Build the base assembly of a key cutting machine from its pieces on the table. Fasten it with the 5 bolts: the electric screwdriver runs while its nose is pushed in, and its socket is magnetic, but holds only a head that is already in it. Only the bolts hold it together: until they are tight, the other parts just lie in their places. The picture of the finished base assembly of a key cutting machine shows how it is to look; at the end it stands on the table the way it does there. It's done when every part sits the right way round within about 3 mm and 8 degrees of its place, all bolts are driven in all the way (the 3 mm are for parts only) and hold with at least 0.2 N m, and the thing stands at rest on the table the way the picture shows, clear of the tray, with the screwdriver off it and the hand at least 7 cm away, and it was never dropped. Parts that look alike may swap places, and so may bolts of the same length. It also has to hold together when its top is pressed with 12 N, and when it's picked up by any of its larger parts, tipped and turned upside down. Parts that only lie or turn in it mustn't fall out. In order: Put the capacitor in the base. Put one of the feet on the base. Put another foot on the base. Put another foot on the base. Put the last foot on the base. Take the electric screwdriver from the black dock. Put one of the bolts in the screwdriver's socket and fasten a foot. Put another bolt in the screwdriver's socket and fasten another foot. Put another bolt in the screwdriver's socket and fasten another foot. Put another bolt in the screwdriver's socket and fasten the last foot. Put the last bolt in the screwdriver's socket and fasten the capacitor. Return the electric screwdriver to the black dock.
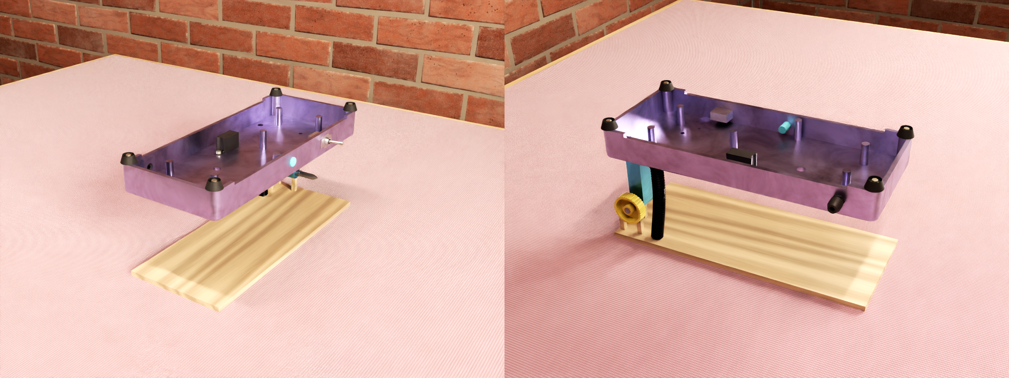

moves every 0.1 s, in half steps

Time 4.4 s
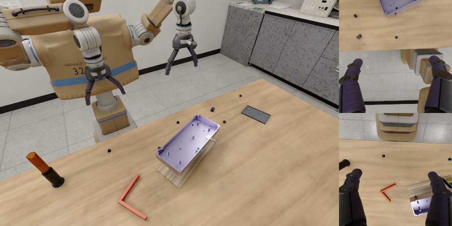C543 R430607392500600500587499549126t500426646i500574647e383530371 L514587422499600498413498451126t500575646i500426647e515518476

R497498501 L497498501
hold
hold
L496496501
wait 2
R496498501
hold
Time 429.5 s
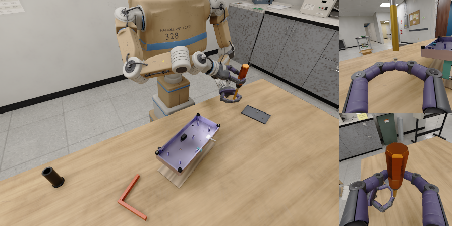C543 R580596416589539522517517403022t500481645i500520646e464584411 L582637422499489401400508500000t500506629i500495630e596620538

L490496497487494500500
L492498498489494501500
L492496498491496501500i500504498
L494496500494496500500
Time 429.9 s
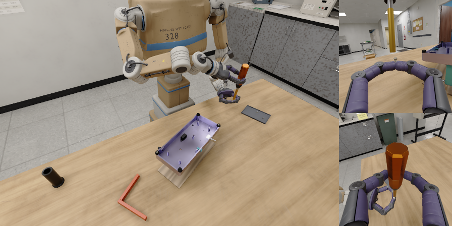C543 R580596416589539522517517403022t500481645i500520646e464584411 L580637421503481402400507495000t500506629i500495630e590622536

Lt500498499
L499498502500500500500t500497499
hold
hold
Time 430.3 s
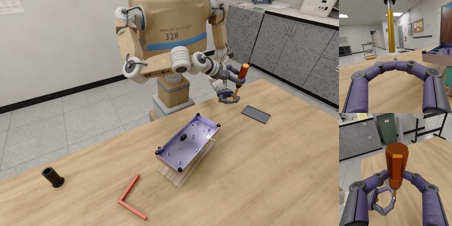C543 R580596416589539522517517403022t500481645i500520646e464584411 L580637421504480402400507495000t500506630i500494630e589622536

L497496501i500505497
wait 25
L501496503
L503494503
L506492502
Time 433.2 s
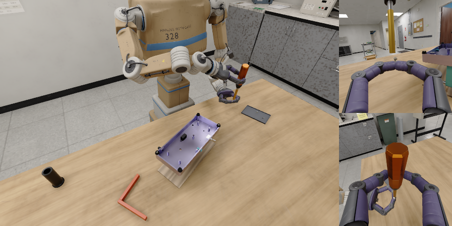C543 R580596416589539522517517403022t500481645i500520646e464584411 L580636421504480402400507495000t500506630i500494630e590622536

L506490502499500502500
L504488501
L500488500
L498490499
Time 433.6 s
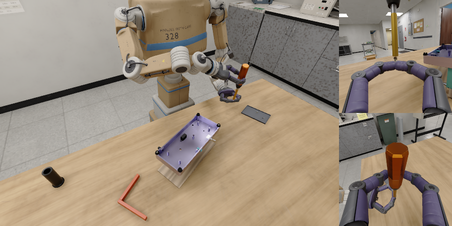C543 R580596416589539522517517403022t500481645i500520646e464584411 L581635421504480402400506495000t500506630i500494630e591622536

L497490501
L499490502
L499490502
L497490501503500499500e512496495
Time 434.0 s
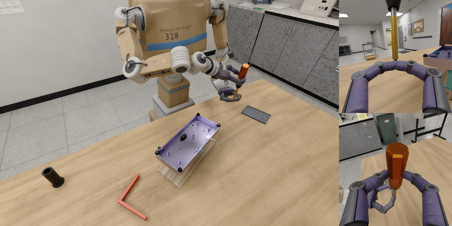C543 R580595416589539522517517403022t500481645i500520646e464584411 L581634421504480402400506495000t500506630i500494630e591622536

L497492501506500500500
L497494501510500501500
L497494501512500502500
L499494502510498501500
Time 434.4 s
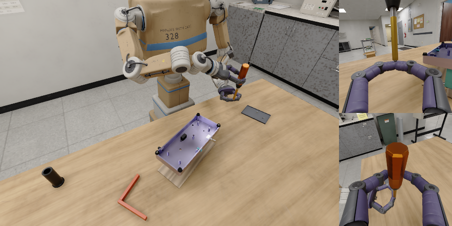C543 R580595416590539522517517403022t500481645i500520646e464584411 L581633421504487401400506495000t500506630i500494631e595621537

L499494502508500501500
hold
hold
hold
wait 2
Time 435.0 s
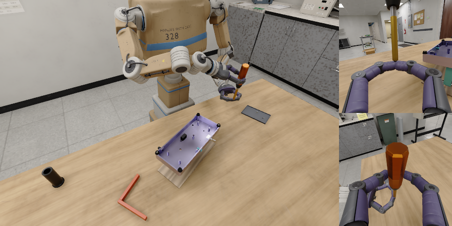C543 R580595416589539522517517403022t500481645i500520646e464584411 L581633421504490401400506495000t500506630i500494631e596620538

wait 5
L497498501
R497498501500498500500 L500498500500506500500
R497498501500496500500 L500498500501514503500
R499496502501492498500 L502496501503524505500
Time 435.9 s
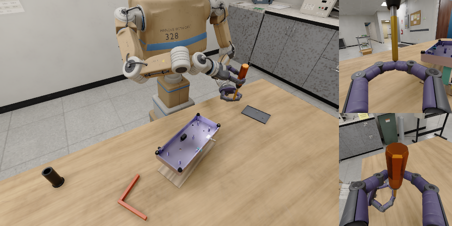C543 R579596416589539524519517403022t500481645i500520646e465584411 L581633420498491400400505502000t500506630i500494631e598619538

R499496502499490497500 L499496502502530507500
R499496502499490497500 L499496502502534507500
R497498501499488497500 L499496502501534504500
R497496501501488498500 L502496501501536504500
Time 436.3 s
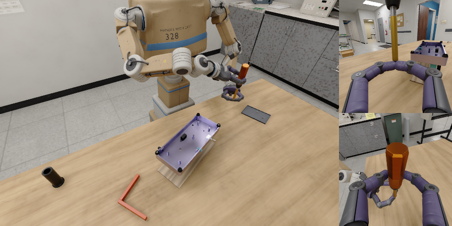C543 R579596416587537531527516405022t500481645i500520646e466582411 L581633420475491404403501525000t500506630i500494631e607614538

R497498501501488498500 L502498501503536505500
R499496502499490497500 L502498501502536507500
R497496501499490497500 L500496500502534507500
R497496501499488497500 L500496500503536505500
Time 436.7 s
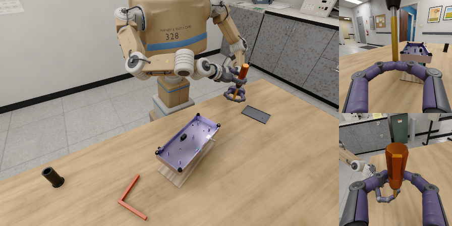C543 R579596416585536538534515407022t500481645i500520646e468579410 L581633420452490413412496548000t500506630i500494631e613609533

R498496499499488497500 L500496500503534505500
R498496499499490497500 L500496500503532505500
R497496501500492500500 L497496501503528503500
R495496503500494500500 L497496501509518497500
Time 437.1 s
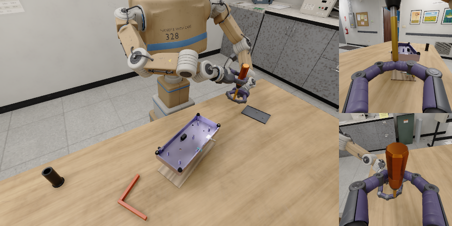C543 R579596416583536543541515410022t500481645i500520646e471575410 L581633420436491424424492565000t500506630i500494631e616605525

L497496501516508488500
L499496502518502485500
L499496502518502485500e531464495
L499496502518502485500
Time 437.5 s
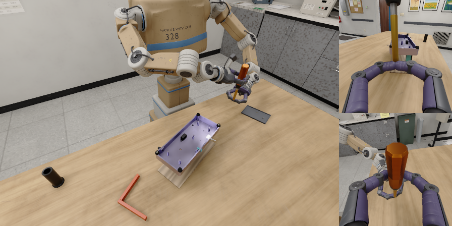C543 R579596416583536544542514410022t500481645i500520646e472574410 L581633420434507426425491566000t500506630i500494631e622598525

R497494501 L497494501514502488500
L497494503509502492500
hold
hold
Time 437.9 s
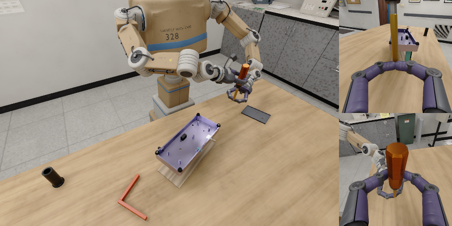C543 R579596416583536544542514410022t500481645i500520646e472574410 L581633420433514427425491566000t500506630i500494631e625594525

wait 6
L497498501
L497500501
hold
L497500501t500498499
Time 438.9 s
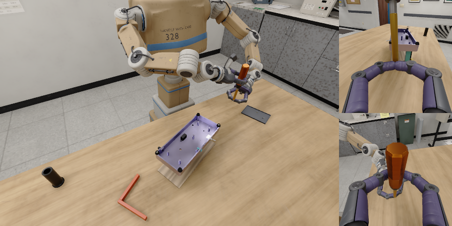C543 R579596416583536544541514410022t500481645i500520646e472574410 L581633420433514427425491566000t500505629i500494631e625594525

L497502501i500504497
L497504503
L499506504t500499500
L499508504
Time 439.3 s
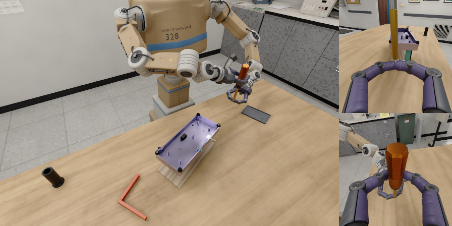C543 R579596416583536544541514410022t500481645i500520646e472574410 L581635420433514427426491566000t500505630i500494631e624595524

L499514504
L498514506
L499508504t500498499i500504498
L497504503
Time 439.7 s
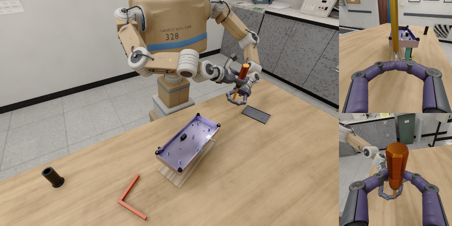C543 R579595416583536544542514410022t500481645i500520646e472574410 L582638421433514427425491566000t500506630i500494630e623596524

L497500501
hold
hold
hold
hold
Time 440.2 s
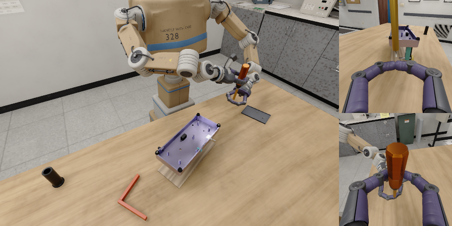C543 R579596416583536544541514410022t500481645i500520646e472574410 L581638421433514427425491566000t500506630i500494631e623596524

hold
hold
hold
hold
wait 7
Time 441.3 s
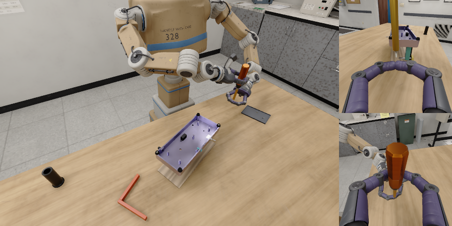C543 R579596416583536544542514410022t500481645i500520646e472574410 L581638421433514427425491566000t500506630i500494631e623596524

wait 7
Rt500527487
hold
hold
hold
hold
hold
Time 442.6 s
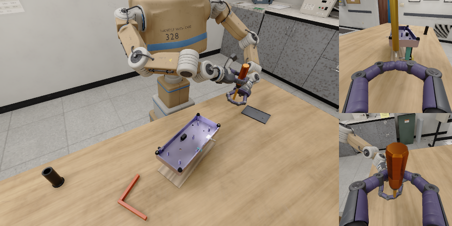C543 R579596416583536544542514410022t500481645i500520646e472574410 L581638421433514427425491566000t500506630i500494631e623596524

hold
hold
hold
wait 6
R492496499
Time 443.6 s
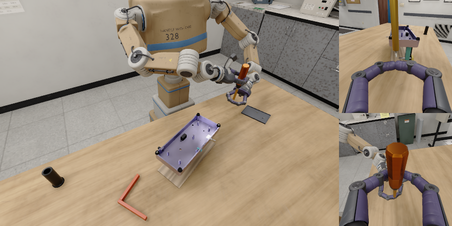C543 R579596416583536544542514410022t500481645i500520646e472574410 L581638421433514427425491566000t500506630i500494631e623596524

R480496496498500499500
R461494490496498501500
R440494483494498500500
R421492477491496501500
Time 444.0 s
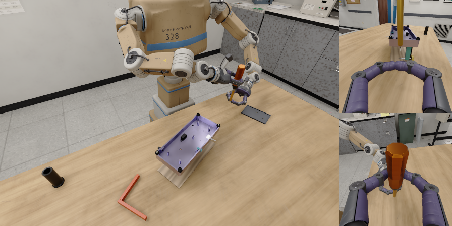C543 R573595413582537543542512410022t500481645i500520646e466575408 L582638421433514427425491566000t500506630i500494631e623596524

R408494472491494501500
R403494469491494501500
R401496468491494503500
R406494474489494503500e437478488
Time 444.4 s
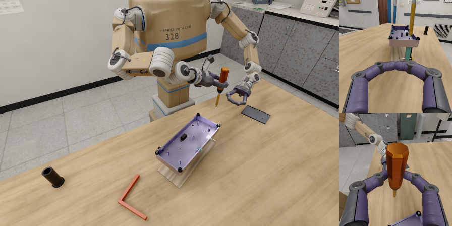C543 R553595407580542543545506411022t500481645i500519646e452574405 L581638421433514427425491566000t500506630i500494631e623596524

R409492481489494501500e430472490
R416494492491494501500
R434500504493494502500
R456504511496496501500
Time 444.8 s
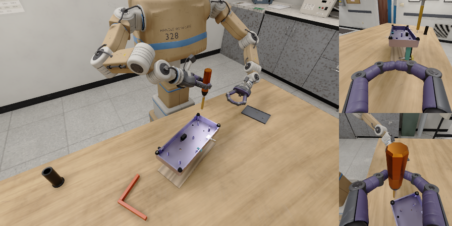C543 R537595404578545543548500412022t500481645i500519646e437572404 L581638421433514427425492566000t500506630i500494631e623596524

R476506509497498501500
R490506505
hold
hold
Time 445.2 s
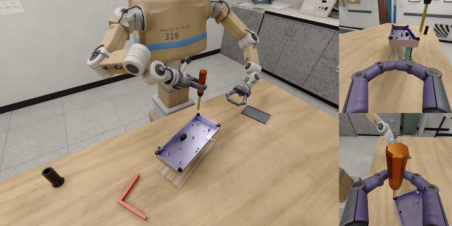C543 R534597405578546543548500412022t500481645i500519646e434572405 L581638421433514427425491566000t500506630i500494631e623596524

hold
R499496504
hold
hold
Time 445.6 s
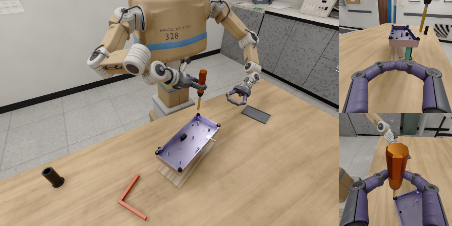C543 R534597405578546543549500413022t500481645i500519646e434572405 L581638421433514427425491566000t500506630i500494631e623596524

hold
hold
hold
hold
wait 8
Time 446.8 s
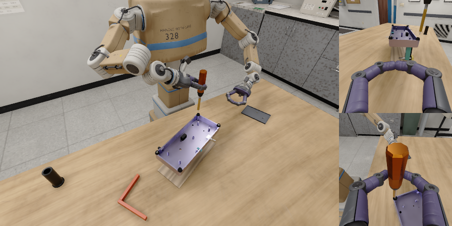C543 R534597405578546543549500413022t500481645i500519646e435572405 L581638421433514427425491566000t500506630i500494631e623596524

hold
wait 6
R499500502
R501504503498500499500
R501508503
